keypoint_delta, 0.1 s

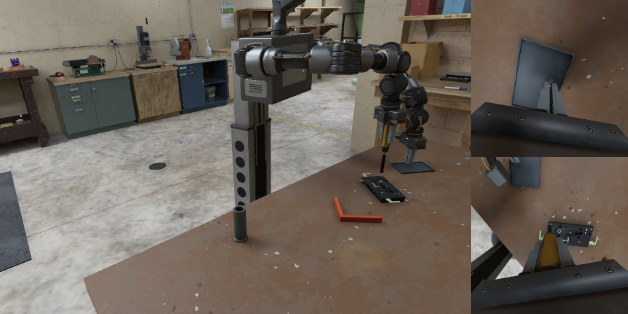R 568 438 1157, 3 100 1, 38 0 -92, 28. L 745 597 1285, 0 100 0, -14 0 99, 3. Base. Camera 624, -2 39 92, 100 5 0

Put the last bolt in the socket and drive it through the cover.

R490465519511500475489500526 L494477508491500482491498491 B500500500
